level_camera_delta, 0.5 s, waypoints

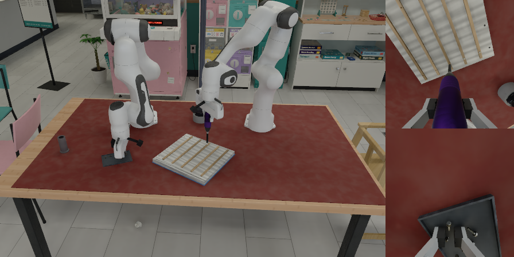R -362 958 1347, 0 100 0, -2 0 -100, 12. L 80 779 1412, -3 100 -2, -53 0 85, 35. Camera 973, 0 51 86, 100 0 0

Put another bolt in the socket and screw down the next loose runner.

R500499499500500500496 L500500500500500500490
